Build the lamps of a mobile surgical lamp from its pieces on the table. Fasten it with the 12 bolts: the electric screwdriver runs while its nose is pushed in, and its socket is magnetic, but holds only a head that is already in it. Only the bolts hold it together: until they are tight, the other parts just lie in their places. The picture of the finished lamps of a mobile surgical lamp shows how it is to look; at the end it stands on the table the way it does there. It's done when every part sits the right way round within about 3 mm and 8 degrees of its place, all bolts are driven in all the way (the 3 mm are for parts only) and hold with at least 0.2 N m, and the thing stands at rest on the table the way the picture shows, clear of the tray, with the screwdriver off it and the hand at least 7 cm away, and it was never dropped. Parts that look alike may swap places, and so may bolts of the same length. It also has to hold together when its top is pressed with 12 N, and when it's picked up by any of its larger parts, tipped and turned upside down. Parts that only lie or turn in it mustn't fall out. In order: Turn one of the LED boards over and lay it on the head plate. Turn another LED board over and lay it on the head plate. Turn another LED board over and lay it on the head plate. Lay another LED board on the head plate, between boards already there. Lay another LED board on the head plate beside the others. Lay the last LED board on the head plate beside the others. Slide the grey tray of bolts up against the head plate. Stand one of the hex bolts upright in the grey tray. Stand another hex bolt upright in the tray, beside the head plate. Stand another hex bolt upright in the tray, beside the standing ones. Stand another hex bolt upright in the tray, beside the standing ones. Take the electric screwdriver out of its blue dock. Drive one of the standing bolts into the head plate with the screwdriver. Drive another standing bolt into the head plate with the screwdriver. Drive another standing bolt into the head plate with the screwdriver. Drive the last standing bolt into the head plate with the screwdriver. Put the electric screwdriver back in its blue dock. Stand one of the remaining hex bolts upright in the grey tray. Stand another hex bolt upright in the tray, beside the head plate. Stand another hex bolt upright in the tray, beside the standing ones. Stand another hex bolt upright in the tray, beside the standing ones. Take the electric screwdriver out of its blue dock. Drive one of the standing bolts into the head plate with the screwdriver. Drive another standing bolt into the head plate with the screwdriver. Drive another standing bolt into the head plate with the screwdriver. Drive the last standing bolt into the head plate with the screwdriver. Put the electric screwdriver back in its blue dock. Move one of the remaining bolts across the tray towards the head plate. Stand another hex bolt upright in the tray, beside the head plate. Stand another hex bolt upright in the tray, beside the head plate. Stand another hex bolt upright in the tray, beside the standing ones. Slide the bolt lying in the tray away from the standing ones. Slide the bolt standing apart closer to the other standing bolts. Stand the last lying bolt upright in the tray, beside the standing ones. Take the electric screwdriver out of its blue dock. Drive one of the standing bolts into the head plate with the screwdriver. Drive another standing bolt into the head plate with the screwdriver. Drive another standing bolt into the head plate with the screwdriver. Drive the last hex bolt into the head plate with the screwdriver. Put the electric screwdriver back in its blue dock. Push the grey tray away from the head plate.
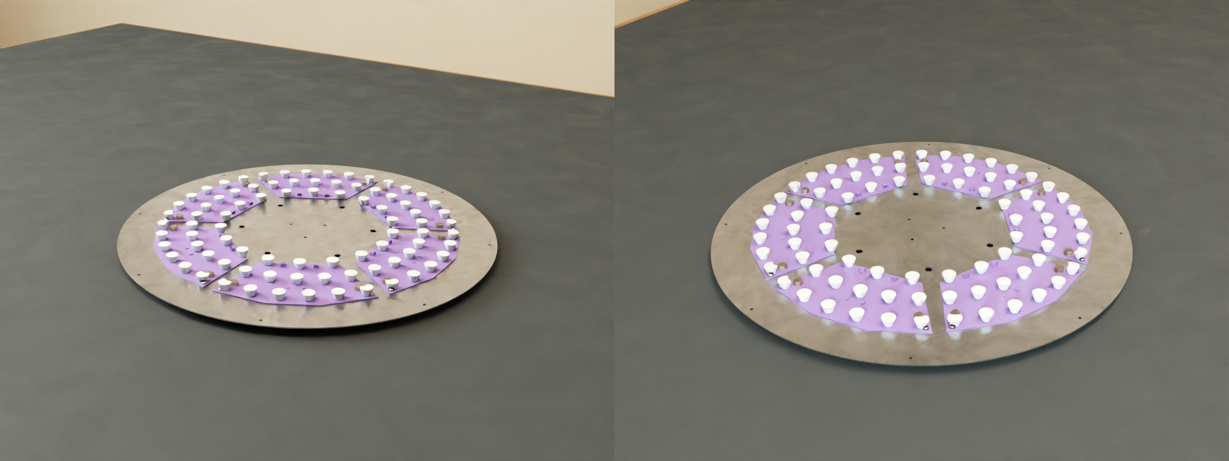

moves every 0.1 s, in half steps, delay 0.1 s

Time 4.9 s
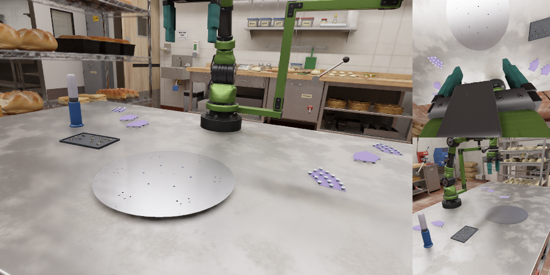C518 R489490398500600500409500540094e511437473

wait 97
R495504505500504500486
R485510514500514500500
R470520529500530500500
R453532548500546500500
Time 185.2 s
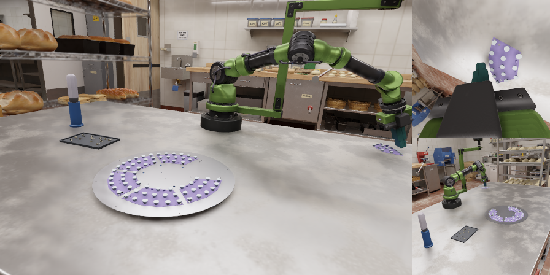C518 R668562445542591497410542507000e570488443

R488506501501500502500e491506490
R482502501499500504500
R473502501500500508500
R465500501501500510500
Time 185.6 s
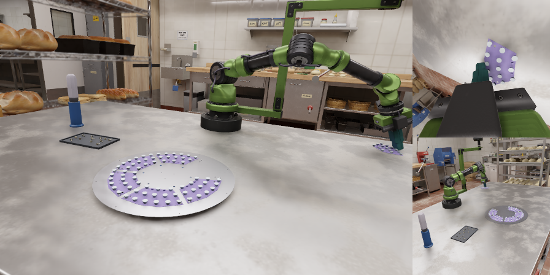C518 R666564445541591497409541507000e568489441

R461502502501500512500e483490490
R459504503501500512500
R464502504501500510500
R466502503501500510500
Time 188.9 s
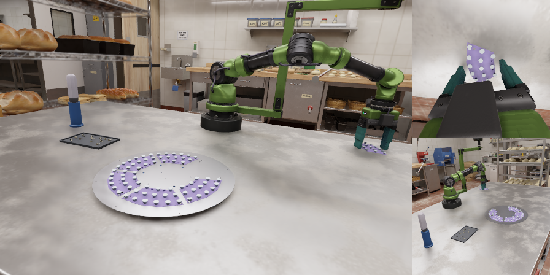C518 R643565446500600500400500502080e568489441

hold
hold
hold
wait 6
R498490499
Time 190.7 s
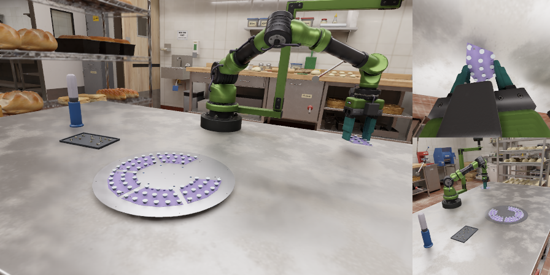C518 R618555435500600500400500494056e543476432

R404498459501492502500
R406498459501492502500
R404500459501492502500
R402500460500492500500e409488500
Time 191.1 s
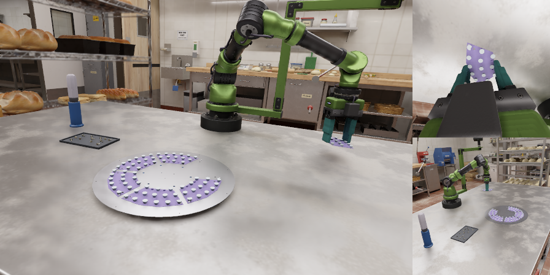C518 R599555428500600500401500489056e528473429

R404498459500492500500
R404498459501492502500
R402500460501490502500
R402504460501490502500e420496519
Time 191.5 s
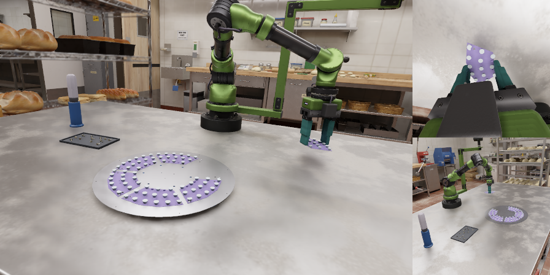C518 R578555419500600500402500483056e509470431

R404502459501492502500
R406500457500492500500
R406500457500492500500
R402500458501492502500e438502531
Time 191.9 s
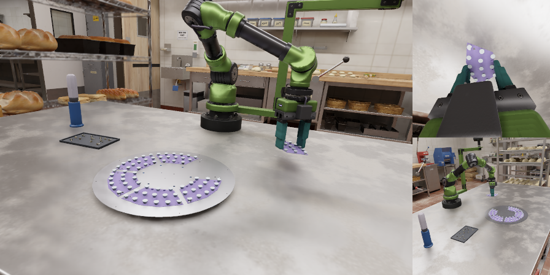C518 R557555410501600500403501476056e492468436

R400500461501492502500
R403500462501492502500
R407498461500492500500
R406498459500492500500
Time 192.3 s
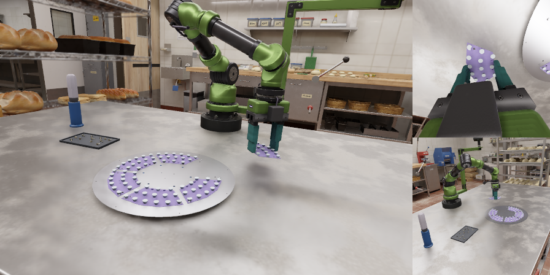C518 R533555400501600500405501469056e477468445

R406500459501492502500e463510524
R406500459501492502500
R405498461498492501500
R413502468498492501500
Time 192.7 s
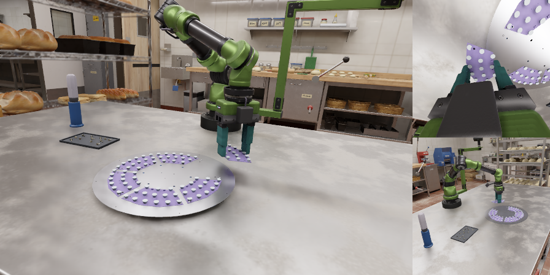C518 R513555391501600500407501463056e470470450

R424508471501492502500
R444518478501494502500
R470528487e486524495
R488526495
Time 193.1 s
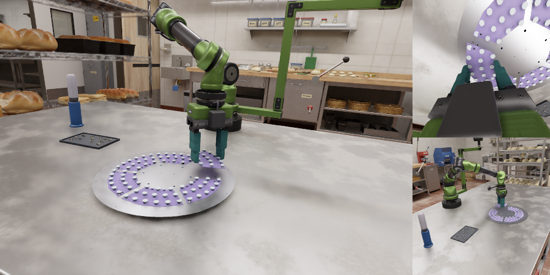C518 R501558387500600500409500459056e466474451

R498512499
hold
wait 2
R500500500
hold
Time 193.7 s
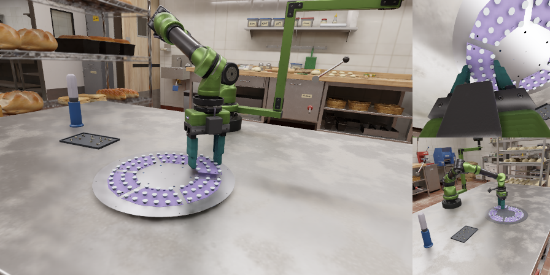C518 R500560386500600500409500460056e466475450

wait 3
R500502500
R500508500
R502512501
R502512501
R501510502
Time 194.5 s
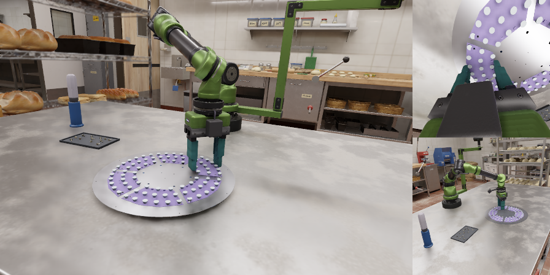C518 R500562386500600500408500460056e466476450

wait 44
R500500500500500500511
hold
hold
hold
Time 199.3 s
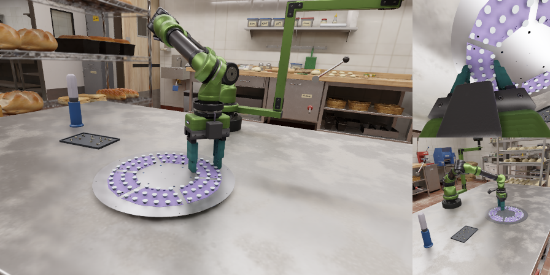C518 R500563387500600500409500459056e466476450

hold
hold
R498492501
R494474502500502500500
R477462508500516500525
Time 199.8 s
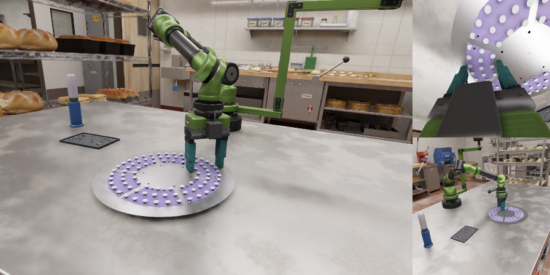C518 R500561387500600500409500460067e466475451

R449462524502538499500
R425470539502554499500e472476559
R413480546500564500500
R408488550500568500500
